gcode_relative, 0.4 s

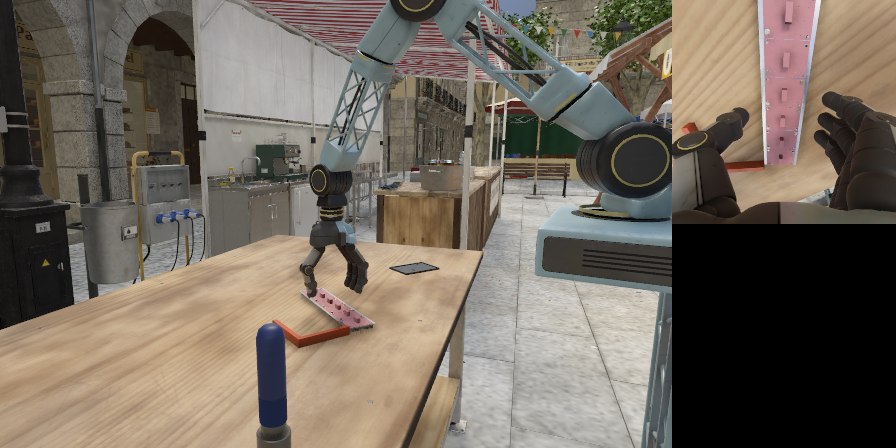R 675 47 825, -1 -2 -100, -54 -84 2, 95, tips 0 -61 176, 30 58 178, 0 58 178, -30 58 178. Base. Camera 82 1012 1177, 51 -84 -16, -86 -52 0

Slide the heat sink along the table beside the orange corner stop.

G91 G1 X0.0 Y0.0 Z-2.9 A0.0 B0.1 C-0.1 S96.0
